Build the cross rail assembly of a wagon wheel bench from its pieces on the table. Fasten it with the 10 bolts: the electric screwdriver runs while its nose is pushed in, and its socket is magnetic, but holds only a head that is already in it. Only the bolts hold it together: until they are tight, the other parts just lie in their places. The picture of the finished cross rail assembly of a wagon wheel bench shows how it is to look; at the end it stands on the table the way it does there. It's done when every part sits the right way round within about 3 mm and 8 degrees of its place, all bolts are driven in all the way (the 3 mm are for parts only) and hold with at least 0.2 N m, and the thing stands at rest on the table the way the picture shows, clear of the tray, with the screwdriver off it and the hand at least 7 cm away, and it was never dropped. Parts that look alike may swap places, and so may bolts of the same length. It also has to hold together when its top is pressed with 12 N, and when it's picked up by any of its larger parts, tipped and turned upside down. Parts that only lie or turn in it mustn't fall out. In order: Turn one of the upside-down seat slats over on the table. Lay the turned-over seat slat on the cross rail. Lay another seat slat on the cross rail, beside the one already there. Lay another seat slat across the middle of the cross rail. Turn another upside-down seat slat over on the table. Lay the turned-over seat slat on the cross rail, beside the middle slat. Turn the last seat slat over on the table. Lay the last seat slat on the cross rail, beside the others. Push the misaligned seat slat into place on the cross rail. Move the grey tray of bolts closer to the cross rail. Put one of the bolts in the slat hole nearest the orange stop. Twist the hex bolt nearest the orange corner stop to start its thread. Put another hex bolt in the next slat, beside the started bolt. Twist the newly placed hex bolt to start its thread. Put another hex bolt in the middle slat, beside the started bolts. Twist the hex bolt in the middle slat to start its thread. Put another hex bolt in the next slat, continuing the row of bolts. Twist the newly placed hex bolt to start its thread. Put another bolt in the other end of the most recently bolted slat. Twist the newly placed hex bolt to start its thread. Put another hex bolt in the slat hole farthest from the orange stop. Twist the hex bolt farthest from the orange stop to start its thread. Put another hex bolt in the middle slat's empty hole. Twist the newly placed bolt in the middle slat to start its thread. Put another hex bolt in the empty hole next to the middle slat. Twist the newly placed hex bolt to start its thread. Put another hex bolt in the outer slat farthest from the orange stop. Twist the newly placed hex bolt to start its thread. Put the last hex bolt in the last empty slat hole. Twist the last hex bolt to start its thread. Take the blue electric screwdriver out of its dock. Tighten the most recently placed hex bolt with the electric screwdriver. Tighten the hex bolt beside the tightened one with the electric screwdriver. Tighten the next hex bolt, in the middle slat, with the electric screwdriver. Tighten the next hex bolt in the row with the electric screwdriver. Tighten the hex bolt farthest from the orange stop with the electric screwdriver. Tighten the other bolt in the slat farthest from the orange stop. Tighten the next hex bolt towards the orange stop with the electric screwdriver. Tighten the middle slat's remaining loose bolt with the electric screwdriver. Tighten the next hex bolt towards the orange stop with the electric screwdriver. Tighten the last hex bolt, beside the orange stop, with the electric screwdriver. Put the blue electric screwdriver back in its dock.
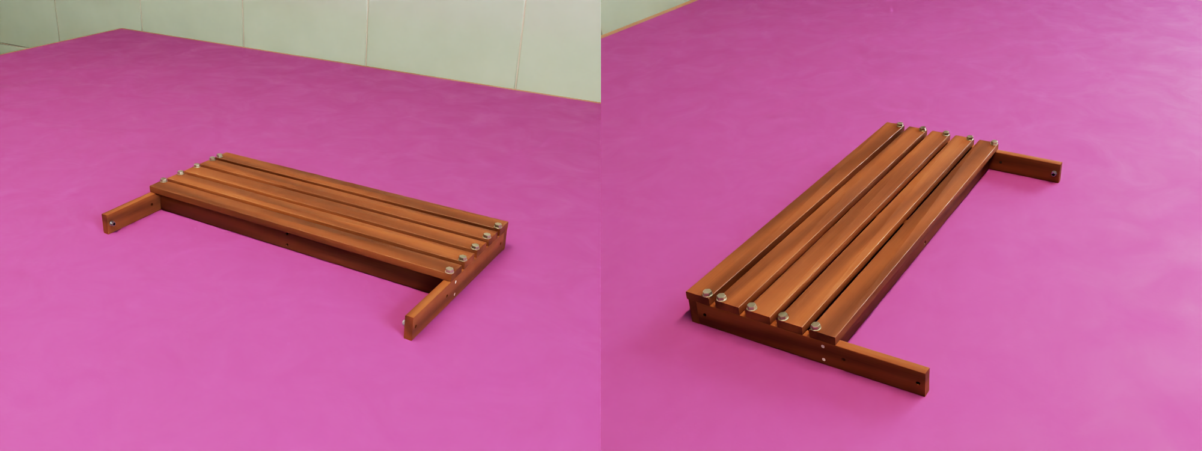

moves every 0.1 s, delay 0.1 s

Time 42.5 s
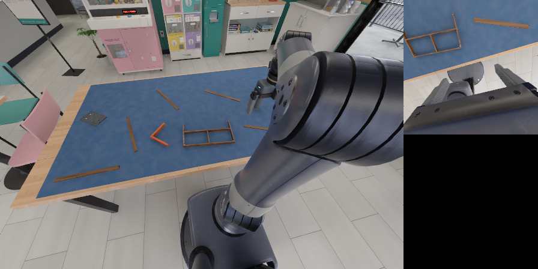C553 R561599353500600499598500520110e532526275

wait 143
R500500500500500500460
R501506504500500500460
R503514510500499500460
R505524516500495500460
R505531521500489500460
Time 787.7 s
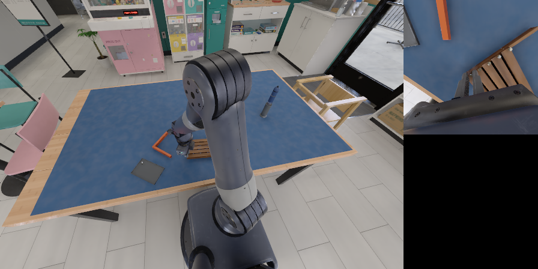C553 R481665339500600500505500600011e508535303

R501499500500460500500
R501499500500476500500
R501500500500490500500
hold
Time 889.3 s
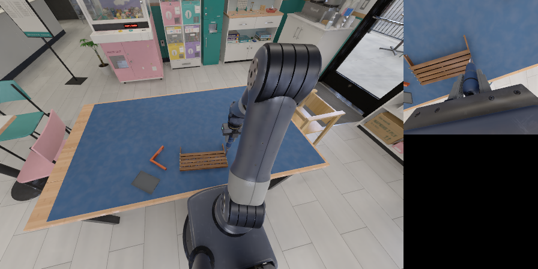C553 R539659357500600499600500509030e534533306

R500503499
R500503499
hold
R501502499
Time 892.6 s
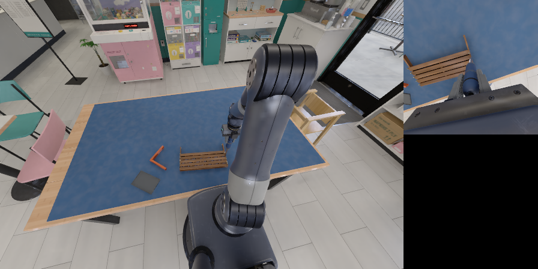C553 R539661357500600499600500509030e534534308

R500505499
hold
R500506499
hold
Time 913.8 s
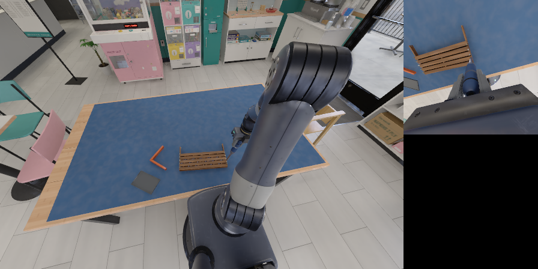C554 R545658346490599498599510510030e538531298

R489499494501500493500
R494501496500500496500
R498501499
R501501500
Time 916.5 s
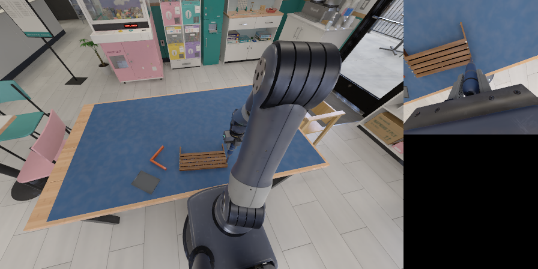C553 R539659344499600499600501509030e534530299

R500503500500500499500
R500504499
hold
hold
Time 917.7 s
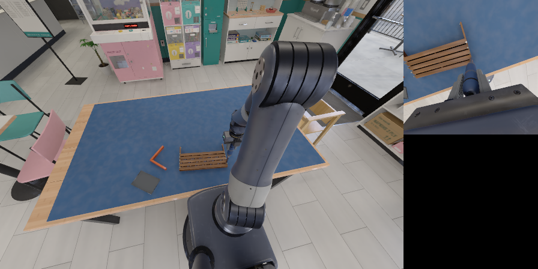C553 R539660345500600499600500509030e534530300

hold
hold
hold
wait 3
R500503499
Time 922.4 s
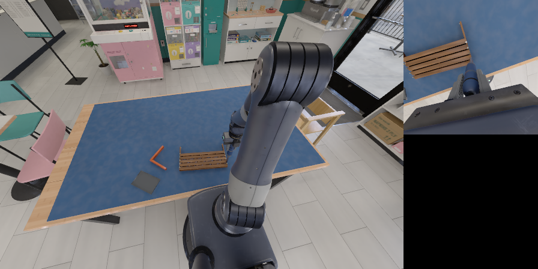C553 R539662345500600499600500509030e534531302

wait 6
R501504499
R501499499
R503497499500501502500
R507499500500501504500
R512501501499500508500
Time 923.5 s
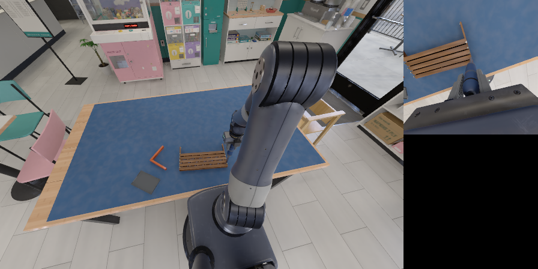C553 R540660345498600499600502509030e535530300

R517502502499500511500
R520503501499500513500
R522504501499500514500
R522505501499500514500
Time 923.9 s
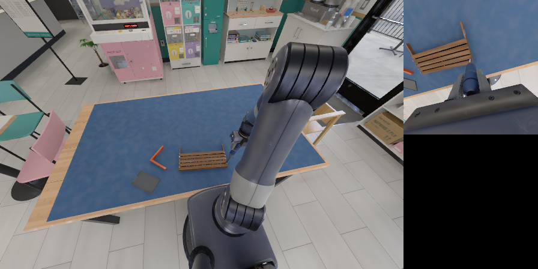C553 R547661345479598498597521509030e545533305

R520505502499500512500
R516503501500500510500
R512501500500500507500
R504497499500500502500
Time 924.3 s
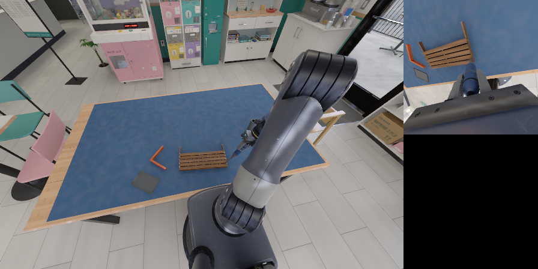C554 R557664346461592496591539509030e557539309

R496493499500500497500
R490490498501500494500
R487489496501500491500
R483490494501500489500
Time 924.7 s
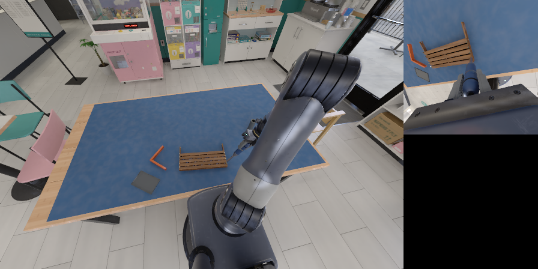C554 R555661345466594497594534510030e551535304

R479491494501500486500
R478493493501500485500
R477495493501500485500
R481497494501500488500
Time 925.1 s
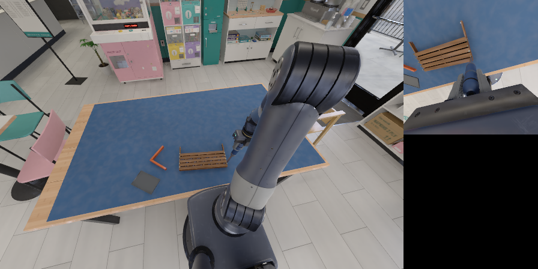C553 R544657343488599499599512509030e537529296

R487498496501500492500
R493500498500501496500
R497502499500501498500
R500502500
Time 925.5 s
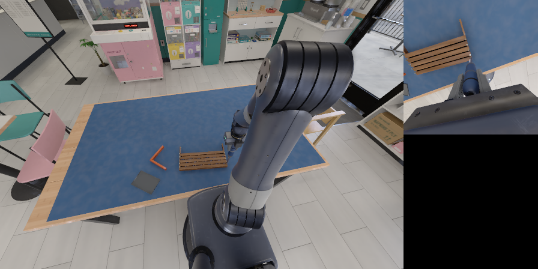C553 R539657341499600499600501509030e533528295

hold
hold
hold
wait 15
R500500501
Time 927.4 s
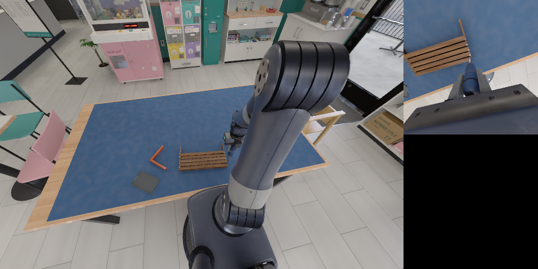C553 R539658341500600500600500509030e533528296

R500501501
R500501500
R500501499
R500501500
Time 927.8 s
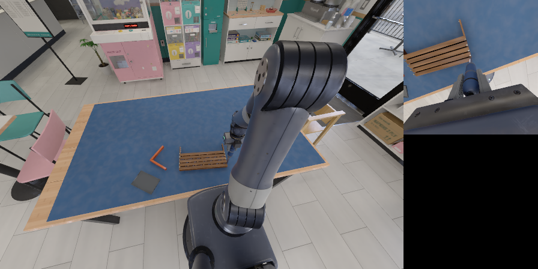C553 R539659342500600500600500509030e534529297

R500501500
R500503500
R500504500
R500505500
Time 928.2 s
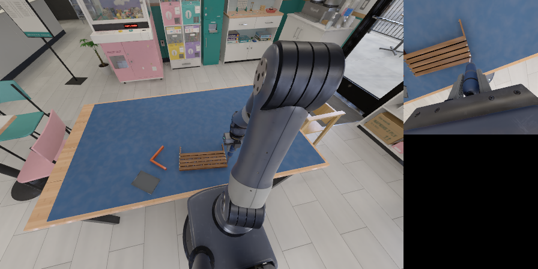C553 R539659342500600500600500509030e534529298

hold
hold
hold
hold
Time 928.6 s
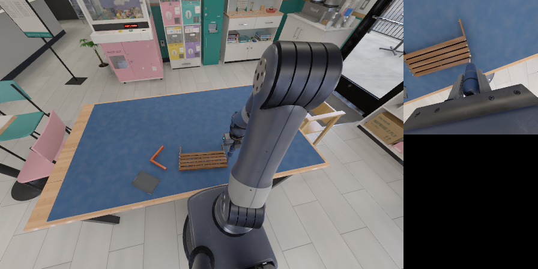C553 R539660342500600499600500509030e534529298

hold
hold
hold
hold
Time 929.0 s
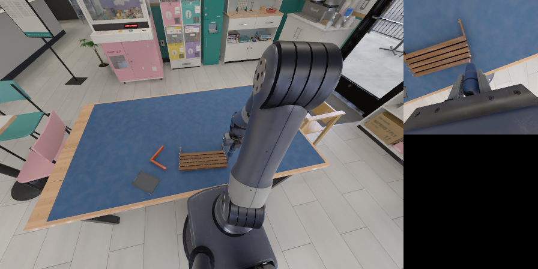C553 R539660342500600499600500509030e534529298

hold
hold
hold
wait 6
R500502499
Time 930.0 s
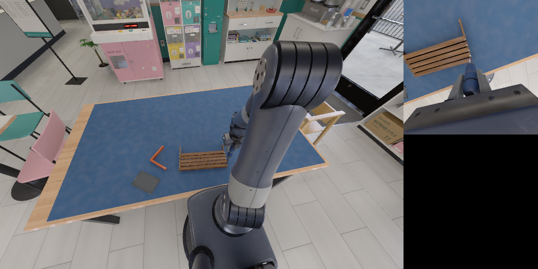C553 R539660342500600499600500509030e534529298

R500503499
R500504500
R500504500
R500504500
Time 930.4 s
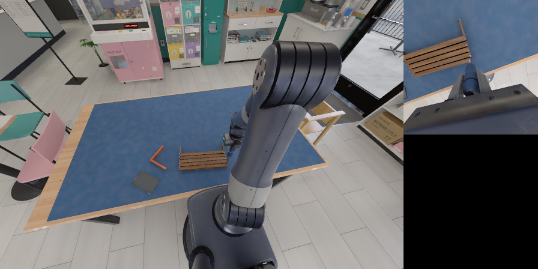C553 R539661342500600499600500509030e534530299

R500504499
R500504499
R500504499
R500505499
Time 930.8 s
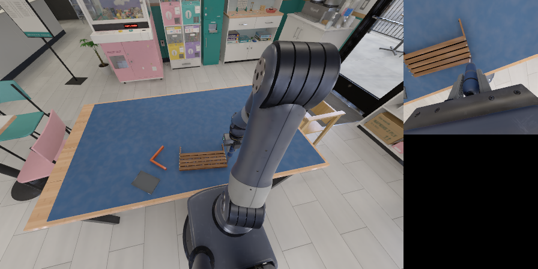C553 R539661342500600500600500509030e534530299

hold
R500506499
R500507499
hold
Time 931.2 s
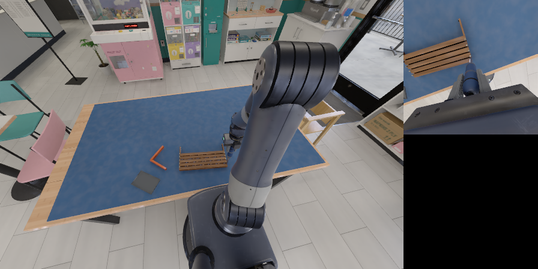C553 R539661342500600500600500509030e534530299

R500508499
hold
R500509499
hold
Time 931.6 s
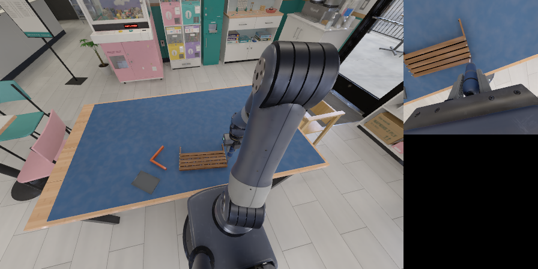C553 R539661342500600500600500509030e534530300

R500510499
hold
R500511499
R500512499
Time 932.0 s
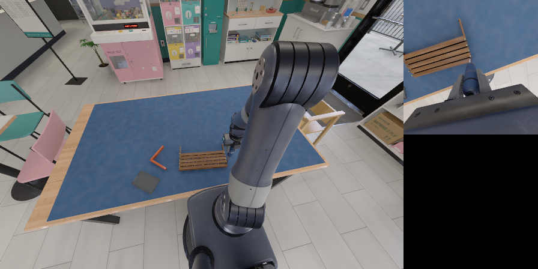C553 R539661342500600500600500509030e534530300

hold
R500513499
hold
R500514499
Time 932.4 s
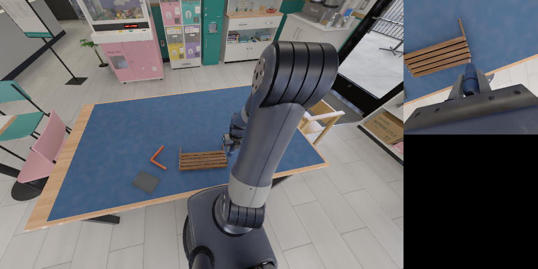C553 R539661342500600500600500509030e534530300

hold
R500514499
hold
R500514499
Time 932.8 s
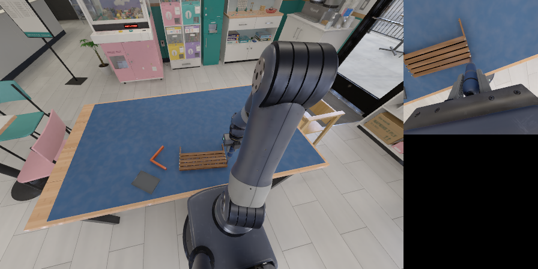C553 R539661342500600500600500509030e534530300

hold
hold
hold
hold
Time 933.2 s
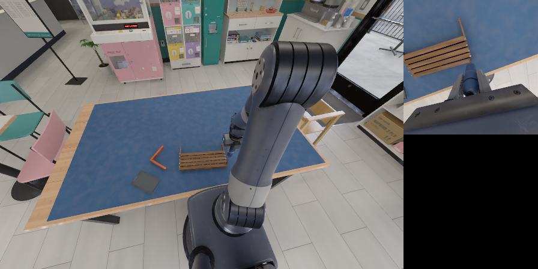C553 R539662342500600500600500509030e534530301

hold
hold
hold
hold
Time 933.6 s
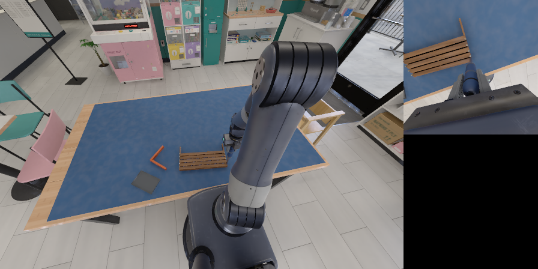C553 R539662342500600500600500509030e534530301

hold
R500513499500500500500
hold
hold
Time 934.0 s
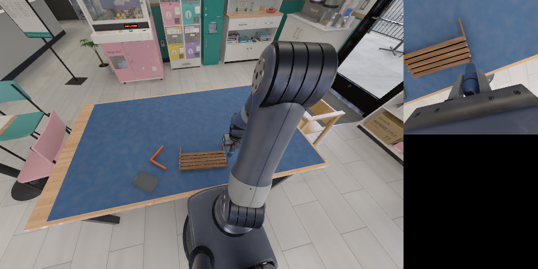C553 R539662342500600500600500509030e534530301

hold
hold
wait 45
R500512499
R500505499
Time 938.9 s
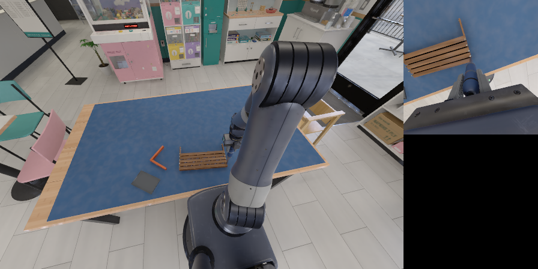C553 R539662342500600500600500509030e534530300

R501499499
R504497500500500503500
R509499500499500506500
R515502501499500509500
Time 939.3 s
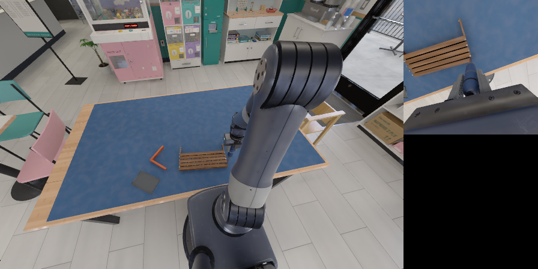C554 R536659340497600500600503509030e531528297

R519503501499500512500
R521505501499500513500
R522505501499500514500
R521506502499500513500
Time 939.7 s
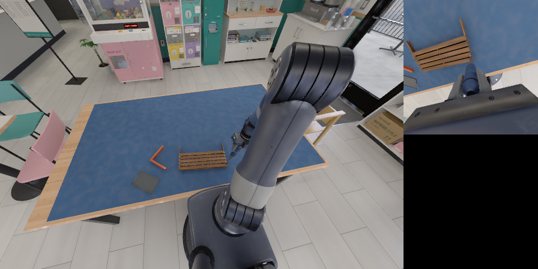C553 R548661343477597498597523509030e546533304

R519506502499500512500
R514503501500500509500
R509500500500500505500
R502495499500500500500
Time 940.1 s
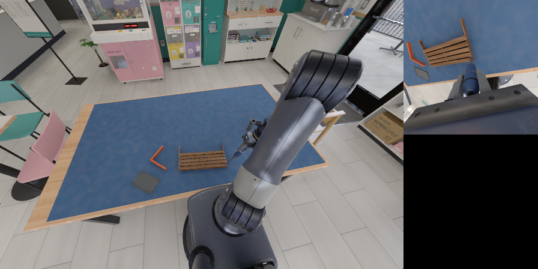C554 R557664343460592497591540509030e557538307

R494491499500500497500
R483488498500500496500
R474487498500500496500
R464488497500500496500
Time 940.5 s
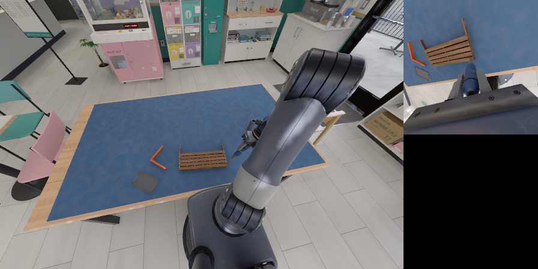C554 R552660343465593497593536509030e550534303

R457490496500500496500
R454492495501500495500
R453495494501500495500
R453497495500500496500
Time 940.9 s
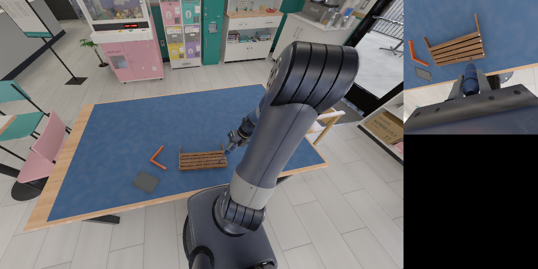C553 R532656341473596498596527509030e536529296

R453497496500500496500
R453497496501500495500
R454497496501500495500
R454498496500500496500
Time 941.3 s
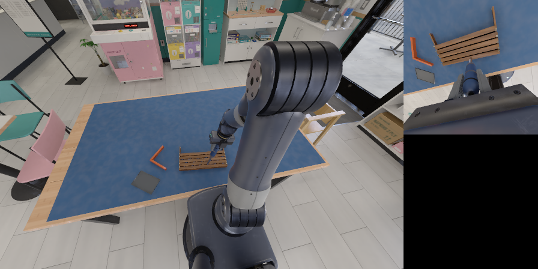C553 R512655339481598498598519509030e526528293

R452498496500500496500
R453498496500500495500
R454497497500500495500
R453498496500500496500
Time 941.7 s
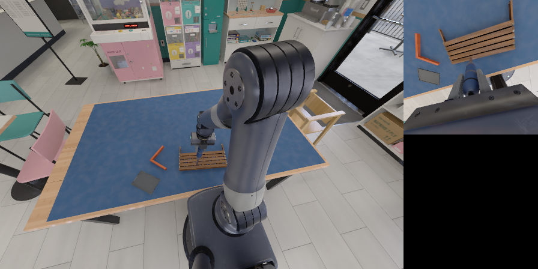C553 R492655338489599499599511509030e517528293

R453500496500500496500
R455501496500500496500
R459503496500500496500
R469505497500500497500
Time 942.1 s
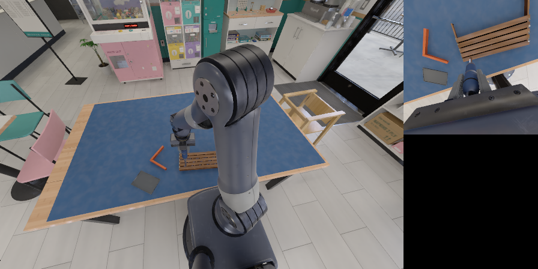C553 R471655337497600499600503509030e506532295

R480506498501500498500
R491505499
R498503500500500500500
hold
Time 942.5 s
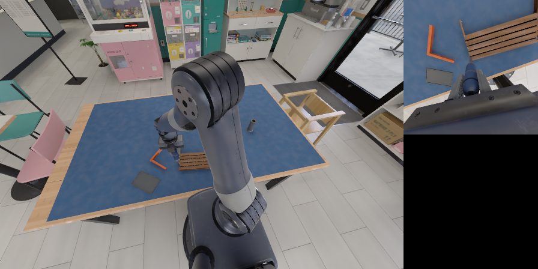C553 R463658336500600500600500509030e501534297

hold
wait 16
R501499499
R501500499
R501501500
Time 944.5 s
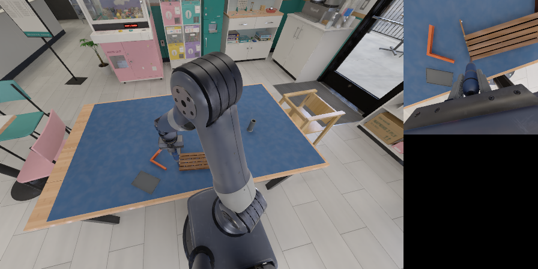C553 R463658336500600500600500509030e501534297

R501501500
R501501500
R501502499
R501503500
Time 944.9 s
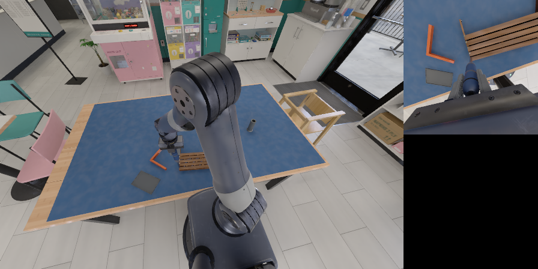C553 R463659336500600500600500509030e500535298

R501503500
R501504499
R501503499
hold
